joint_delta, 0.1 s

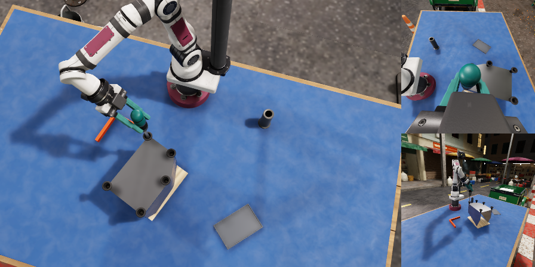R joints 37 4 105 -2 112 -160, 286 -40 337, 10 64 -76, 99 -15 0, 34. Camera 560 228 1307, -29 -10 -95, -29 96 -1

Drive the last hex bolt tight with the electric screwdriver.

R500503495498504501490
